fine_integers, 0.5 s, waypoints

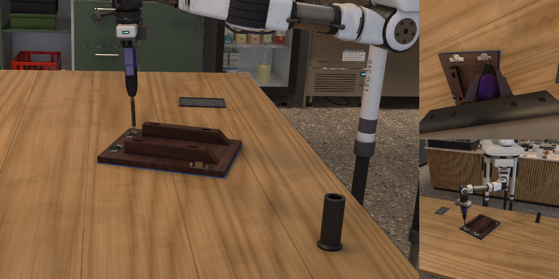R 706 -435 193, -8 -1 -100, -54 -84 5, 31. Base. Camera 1482 1165 591, -51 -80 -31, -85 53 5
70569,-43529,19292,29835,-8717,-1098,3136,0,0,0

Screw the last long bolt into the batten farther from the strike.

70595,-43599,19047,29857,-8730,-1133,34,3,-14,1
